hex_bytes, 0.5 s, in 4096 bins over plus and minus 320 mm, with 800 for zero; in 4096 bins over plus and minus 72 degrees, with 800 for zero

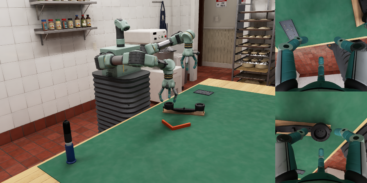R 190 571 1612, 0 100 0, -73 0 69, 80, tips 0 -48 147, 41 24 146, -42 24 146. L 371 402 1848, 0 100 -1, -35 -1 -94, 80, tips 0 48 147, 42 -24 147, -42 -24 147. Base. Camera 671, -1 30 95, 100 5 0

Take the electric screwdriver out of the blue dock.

8028047E28008008006F980080080080080080080080080080080080080080080069A80081680680E7F88077EE7F9807800800800
